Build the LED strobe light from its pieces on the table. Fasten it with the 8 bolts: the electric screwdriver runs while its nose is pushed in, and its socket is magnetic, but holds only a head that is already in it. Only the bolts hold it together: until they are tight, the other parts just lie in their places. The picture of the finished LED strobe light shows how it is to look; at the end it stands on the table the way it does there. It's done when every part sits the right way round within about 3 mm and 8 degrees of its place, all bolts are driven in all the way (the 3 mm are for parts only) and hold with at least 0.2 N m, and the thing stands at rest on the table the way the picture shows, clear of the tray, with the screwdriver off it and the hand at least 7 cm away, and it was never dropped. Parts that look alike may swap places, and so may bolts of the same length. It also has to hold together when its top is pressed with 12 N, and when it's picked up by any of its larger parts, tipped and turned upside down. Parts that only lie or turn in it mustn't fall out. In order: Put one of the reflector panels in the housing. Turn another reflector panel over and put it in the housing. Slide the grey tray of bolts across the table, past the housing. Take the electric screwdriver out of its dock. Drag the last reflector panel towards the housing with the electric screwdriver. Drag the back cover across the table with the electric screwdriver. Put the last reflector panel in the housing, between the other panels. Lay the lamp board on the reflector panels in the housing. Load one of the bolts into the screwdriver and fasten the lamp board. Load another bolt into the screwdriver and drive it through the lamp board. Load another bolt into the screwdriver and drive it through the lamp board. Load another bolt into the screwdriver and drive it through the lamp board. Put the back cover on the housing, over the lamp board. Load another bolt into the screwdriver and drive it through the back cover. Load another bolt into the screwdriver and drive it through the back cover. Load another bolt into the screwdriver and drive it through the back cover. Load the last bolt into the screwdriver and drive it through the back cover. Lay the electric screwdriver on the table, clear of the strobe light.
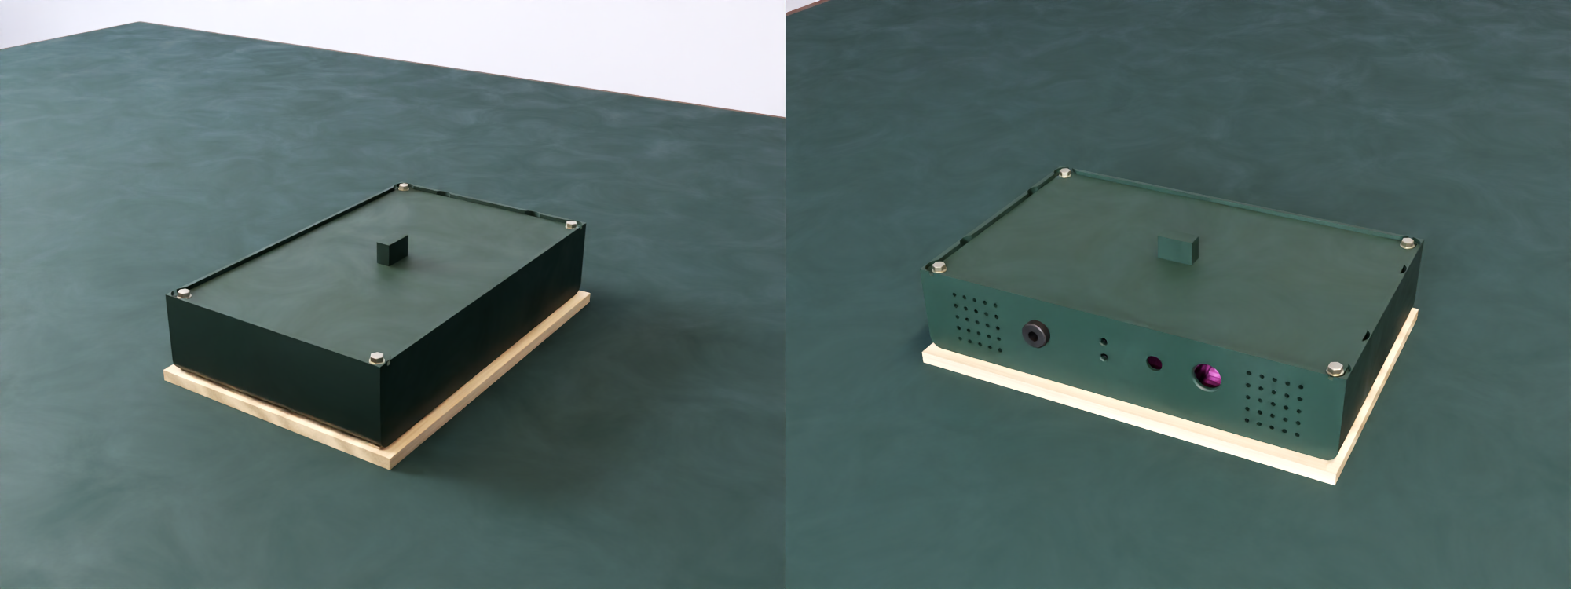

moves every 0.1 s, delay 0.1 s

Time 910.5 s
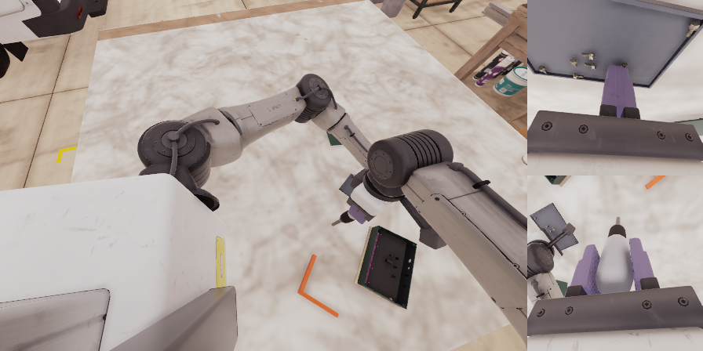C566 R557602272513597482418500443034e562541202 L601671319517597517427501568000e531591349

L498501498
hold
hold
hold
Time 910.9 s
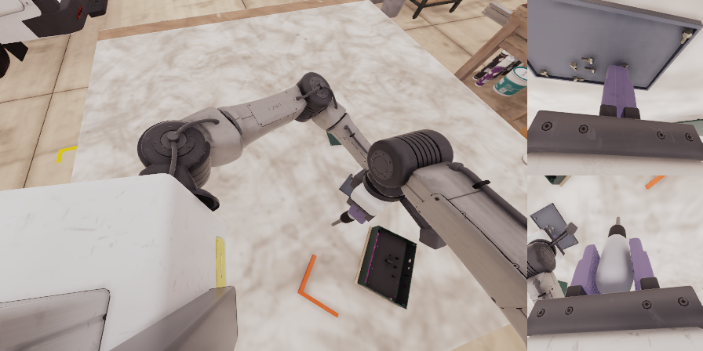C566 R557602272513597482418500443034e562541202 L600671318517597517427501568000e531590349

hold
hold
hold
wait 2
L500499500
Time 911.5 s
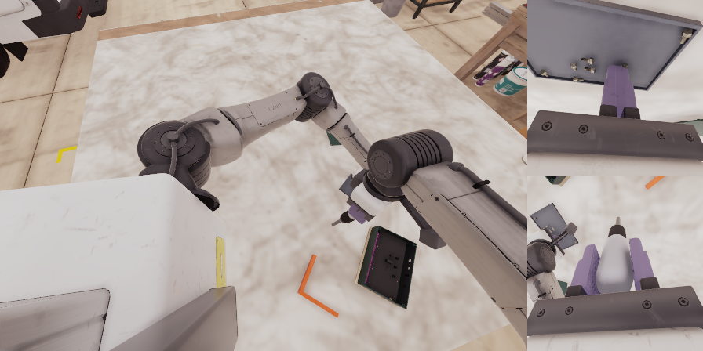C566 R557602272513597482418500443034e562541202 L600671318517597517427501568000e531590349

L500496500
L501492501
L502487501499500500500
L500483500497500502507
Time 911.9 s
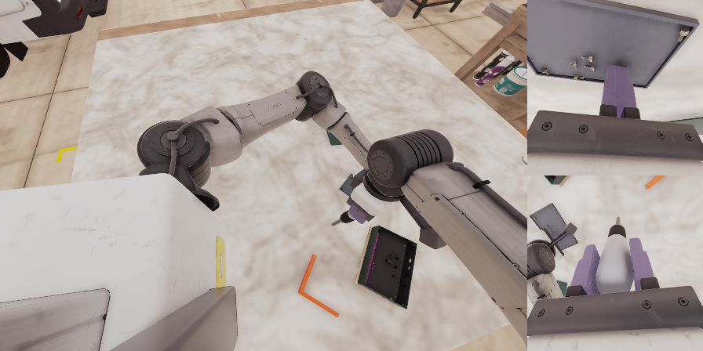C566 R557602272512597482418500443034e562541202 L600669318517597517427500568000e531589350

L497478497494500506500
L495476496492500508509
L496478496492500508500
L496485497494500506500
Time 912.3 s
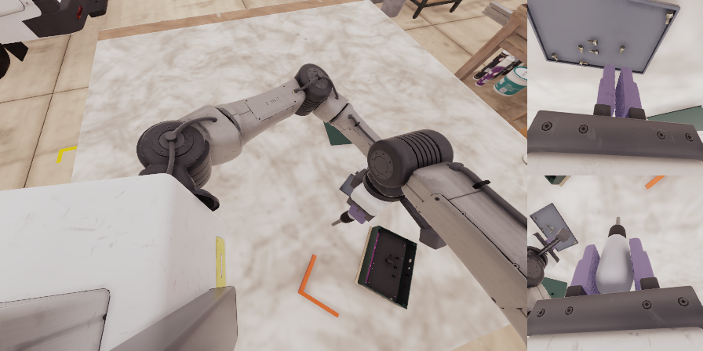C566 R557602272513597482418500443034e562541202 L599661317510599509427501568008e530585352

L498492498497500503500
L499497499498500502500
hold
hold
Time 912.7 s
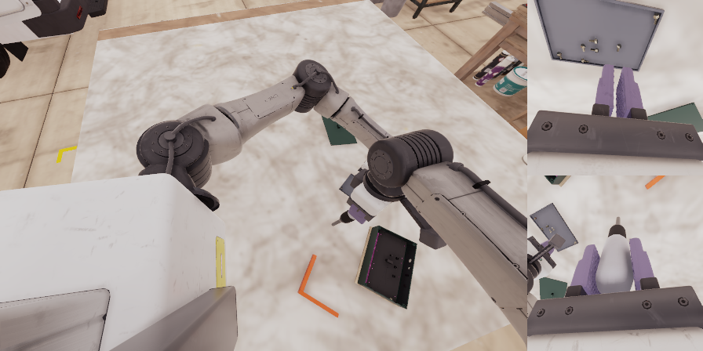C566 R557602272513597482418500443034e562541202 L598656316503600503427501568008e529584353

hold
hold
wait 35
L501502501
L502505502501500499500
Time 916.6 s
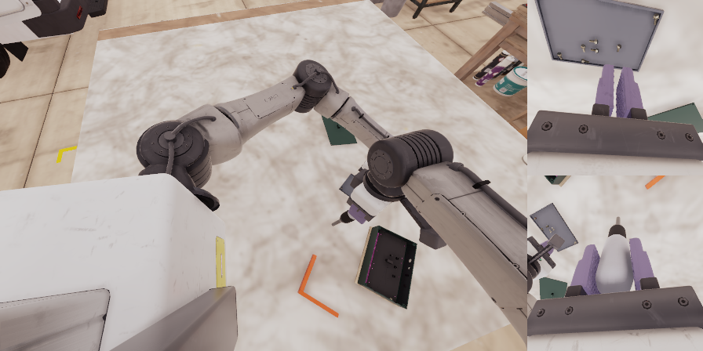C566 R557602272513597482418500443034e562541202 L598656316503600503427501568008e529584353

L503512504502500498500
L505521506503499497500e503506495
L505527507504498497500
L505527507504499497500
